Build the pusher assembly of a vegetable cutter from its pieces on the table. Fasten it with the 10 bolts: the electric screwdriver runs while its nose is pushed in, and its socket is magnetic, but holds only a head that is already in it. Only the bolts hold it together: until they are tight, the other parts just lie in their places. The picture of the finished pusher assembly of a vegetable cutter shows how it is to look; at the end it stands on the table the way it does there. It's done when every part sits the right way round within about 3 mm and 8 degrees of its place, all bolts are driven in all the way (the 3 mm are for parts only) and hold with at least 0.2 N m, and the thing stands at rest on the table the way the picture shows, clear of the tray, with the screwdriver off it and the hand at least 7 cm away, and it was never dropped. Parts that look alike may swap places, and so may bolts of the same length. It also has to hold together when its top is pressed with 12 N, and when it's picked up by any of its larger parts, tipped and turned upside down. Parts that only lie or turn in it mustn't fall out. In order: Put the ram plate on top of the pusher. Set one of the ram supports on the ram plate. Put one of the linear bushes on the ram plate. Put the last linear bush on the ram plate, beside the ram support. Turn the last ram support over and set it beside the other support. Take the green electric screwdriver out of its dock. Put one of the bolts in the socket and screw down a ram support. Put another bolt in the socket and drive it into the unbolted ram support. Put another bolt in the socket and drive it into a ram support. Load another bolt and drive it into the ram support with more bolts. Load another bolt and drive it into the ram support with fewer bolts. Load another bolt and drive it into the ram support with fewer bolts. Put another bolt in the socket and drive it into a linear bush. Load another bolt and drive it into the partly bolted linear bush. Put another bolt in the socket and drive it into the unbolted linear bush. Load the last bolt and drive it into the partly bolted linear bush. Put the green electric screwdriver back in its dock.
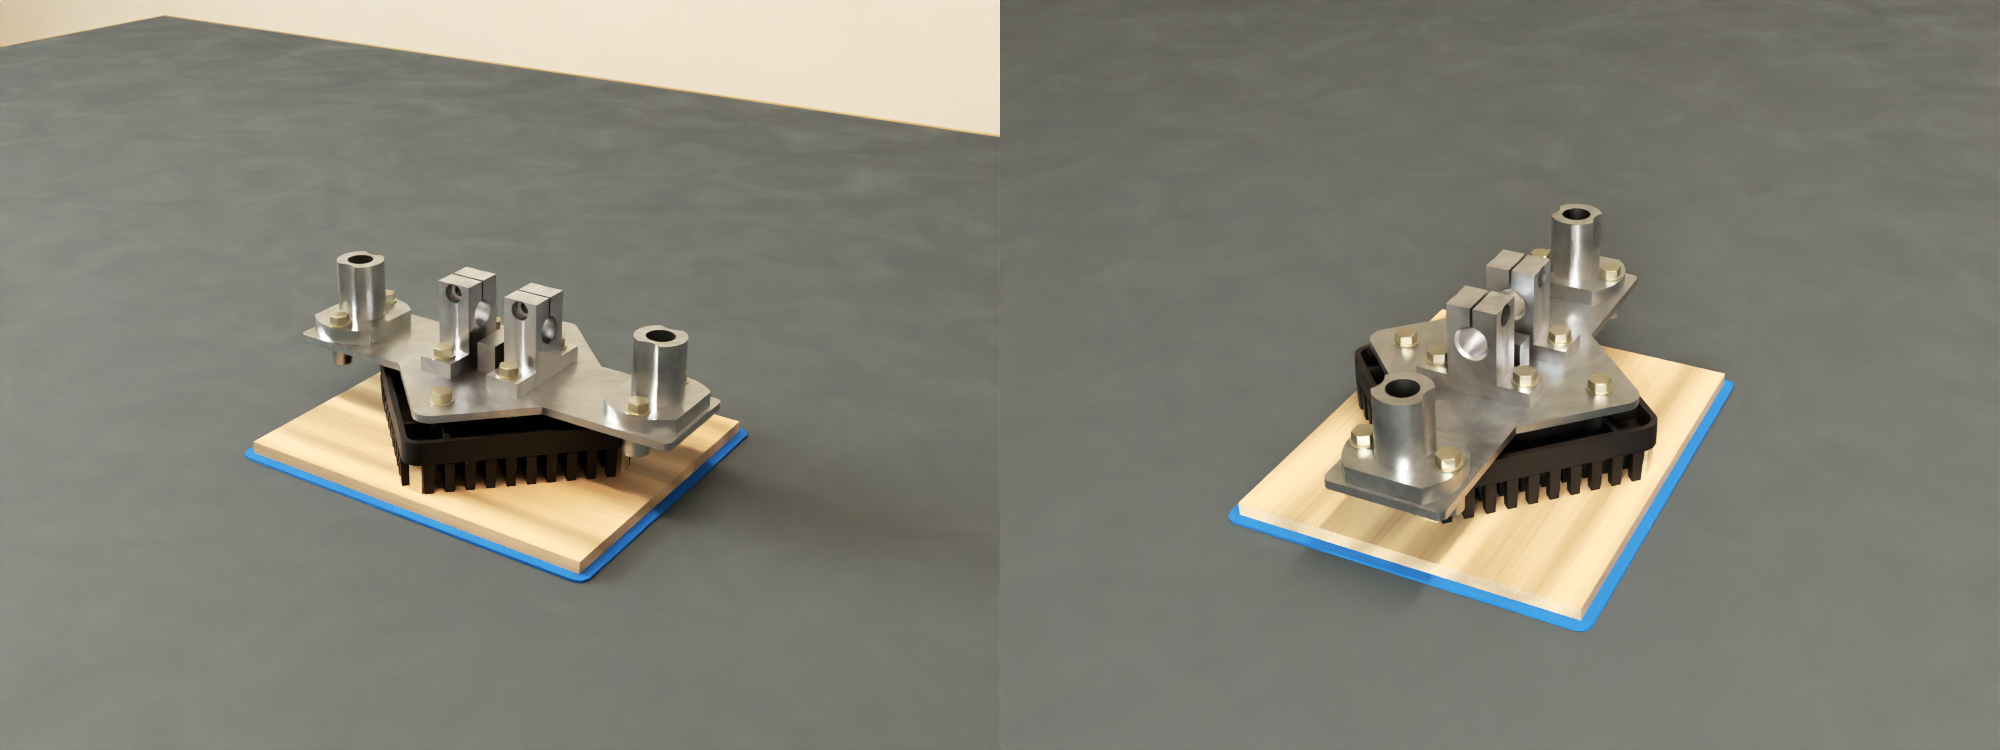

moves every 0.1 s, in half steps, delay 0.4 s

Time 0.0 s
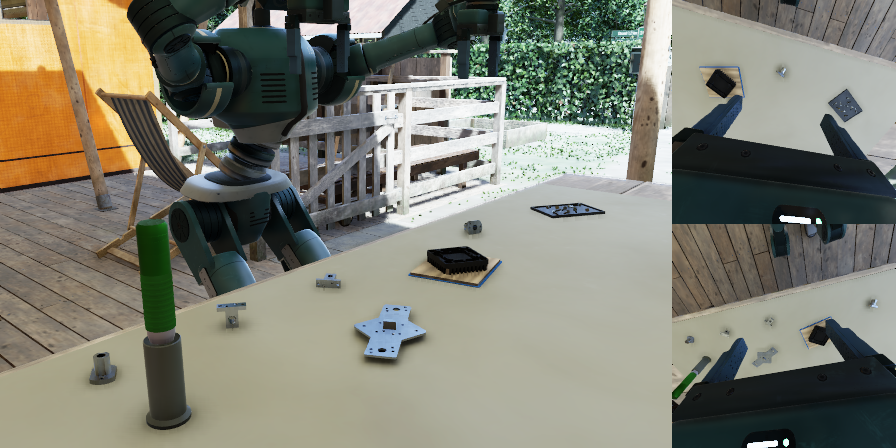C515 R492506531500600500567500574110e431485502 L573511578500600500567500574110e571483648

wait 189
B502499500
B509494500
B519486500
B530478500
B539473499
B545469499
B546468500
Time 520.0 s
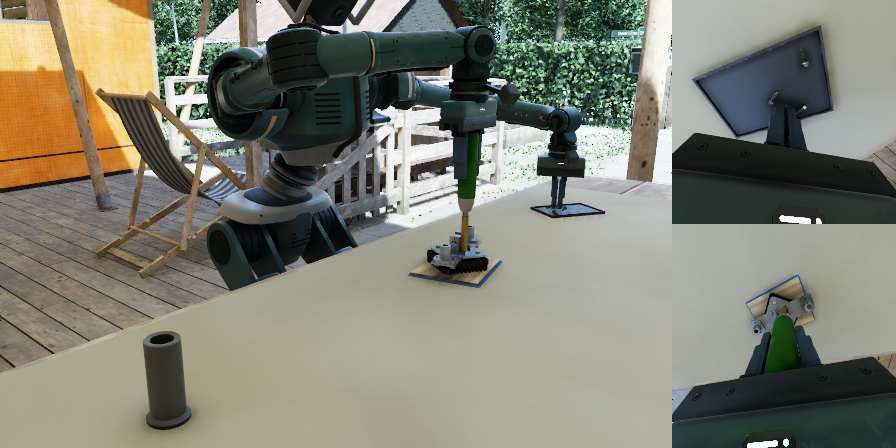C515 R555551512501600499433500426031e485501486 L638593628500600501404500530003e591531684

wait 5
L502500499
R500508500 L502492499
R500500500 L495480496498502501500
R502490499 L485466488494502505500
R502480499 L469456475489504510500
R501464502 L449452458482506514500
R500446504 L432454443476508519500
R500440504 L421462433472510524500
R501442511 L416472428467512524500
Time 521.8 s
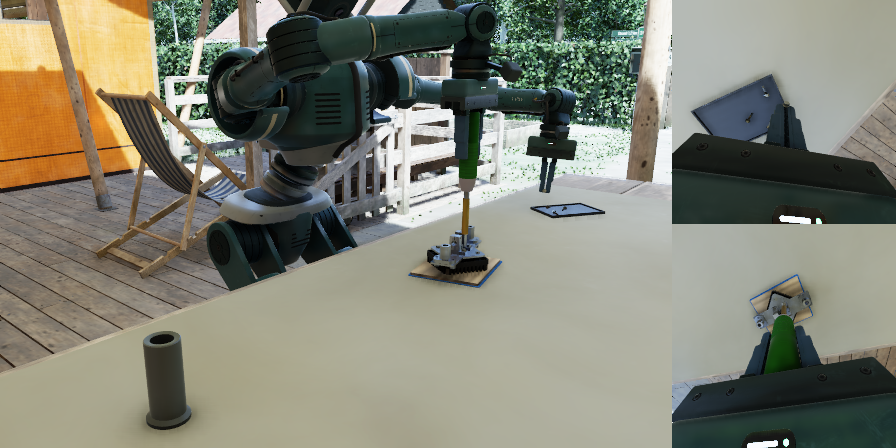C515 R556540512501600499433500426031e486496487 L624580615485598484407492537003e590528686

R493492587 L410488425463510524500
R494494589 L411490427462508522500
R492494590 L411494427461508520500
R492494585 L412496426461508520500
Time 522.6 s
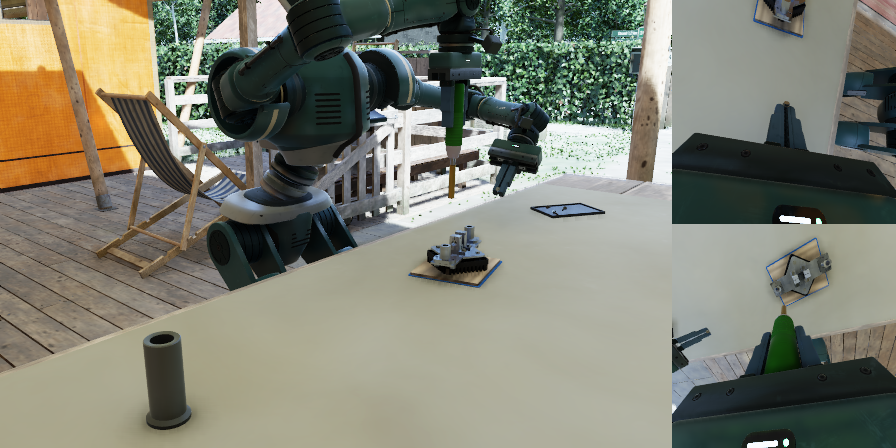C515 R553531539501600499433499426031e494488495 L587574583452567444418488556003e589533685

L427490445465502516500
L440488454472502512500
R500500500 L459494469482500509500
L477498481489500505500
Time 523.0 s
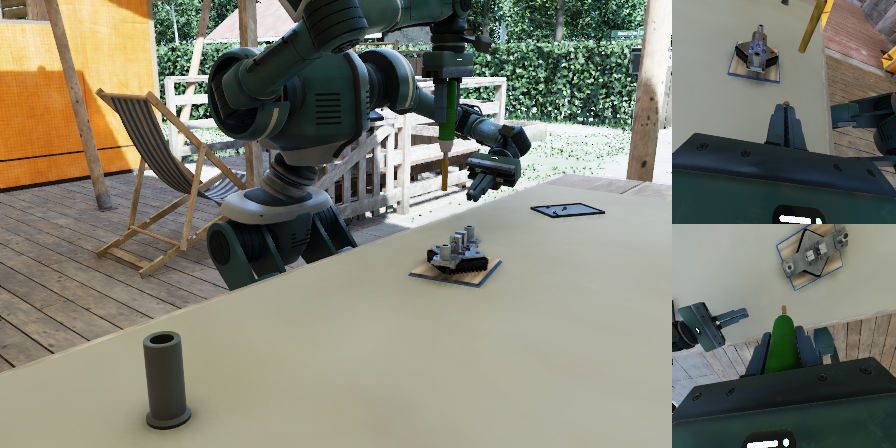C515 R553531553500600499433499426031e499486501 L569573568441541431422493563003e588547680

hold
hold
hold
hold
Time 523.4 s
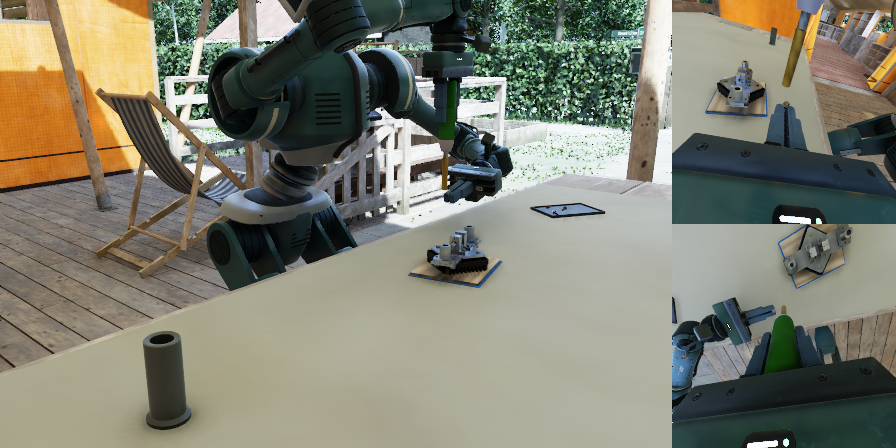C515 R553531554501600499433500426031e500486502 L556571558437521425424499565003e585558674

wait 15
R501498502
R503500510
R506500517
R510500520
R512502519
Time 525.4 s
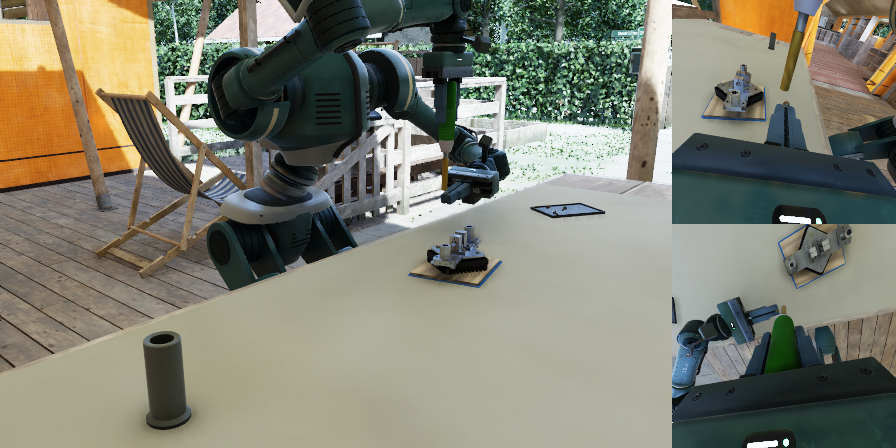C515 R553531554500600499433500426031e500486502 L555571557437519425424500565003e584560674

R506504512
R504504507
R501504502
R500504500
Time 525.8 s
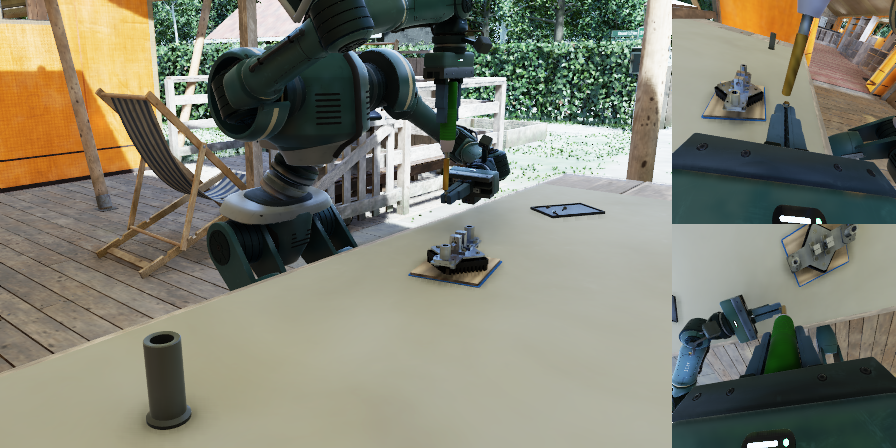C515 R554531557500600499433500426031e502486504 L555571557437519425424500565003e584560674

hold
R498500501500484500500
R499498498500442500500
R500498496500406500500
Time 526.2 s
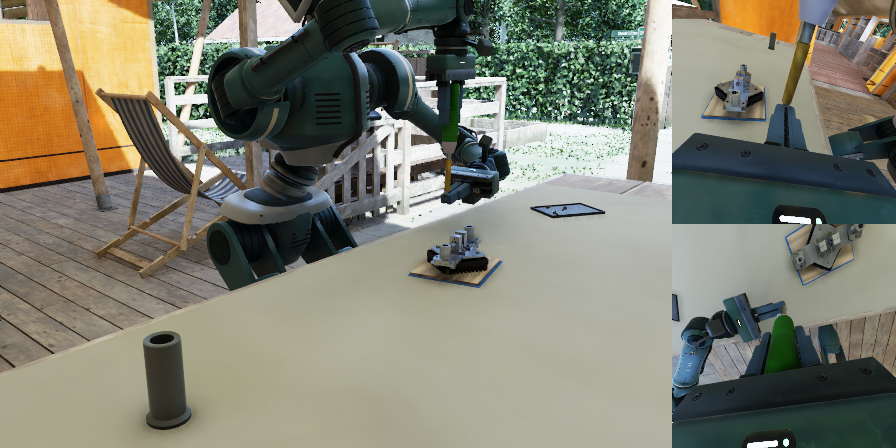C515 R555532558501600499433500426031e504486505 L555571557437519425424500565003e584560674

R501500497500394500500
R500500500500392500500
R500500500500390500500
R499500498500424500500
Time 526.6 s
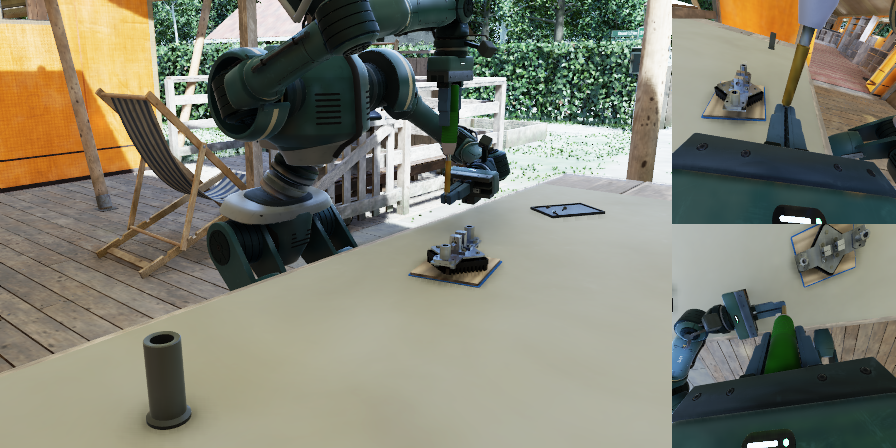C515 R555533558501600499448500415031e504488504 L555571557437519425424500565003e584560674

R499500498500506500500
R497500499500576500500
R498502501500606500500
R499502503500610500500e493470508
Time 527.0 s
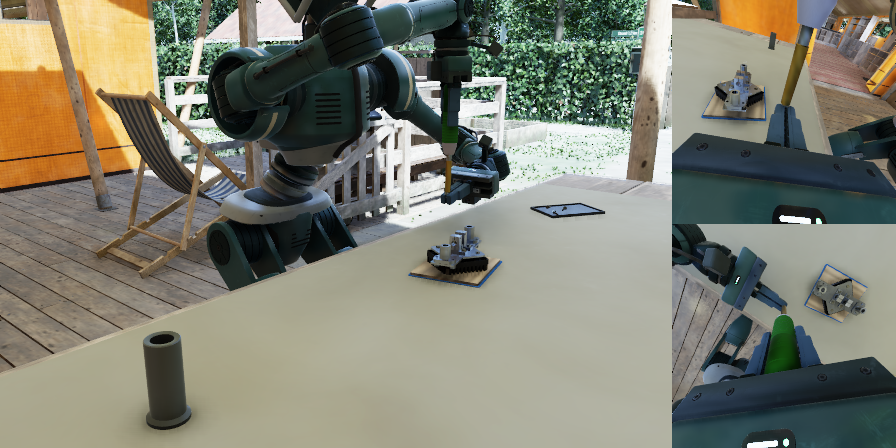C515 R555533558501600500524500403031e506493503 L555571557437519425424500565003e584560674

R500502504498610501500
R502502504500592500500
R501502502500552500500
hold
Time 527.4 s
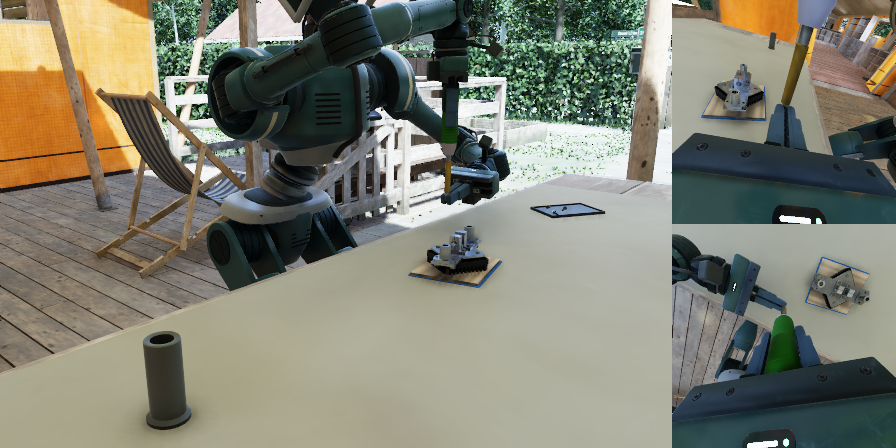C515 R555533558501600500490500401031e505491503 L555571557437519425424500565003e584560674

hold
hold
R500502500500496500500
R499500498500464500500
